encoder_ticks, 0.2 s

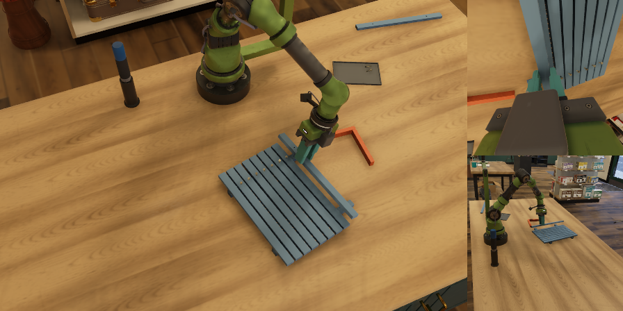R joints 10 33 39 110 -64 69 25, 381 82 66, 6 -30 -95, 18 -94 30, 21. Camera 1026 -385 1171, -53 22 -82, 38 92 -1
2160,2418,2494,3299,1323,2829,2334,21

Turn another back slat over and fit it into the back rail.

2158,2420,2490,3304,1317,2818,2344,18
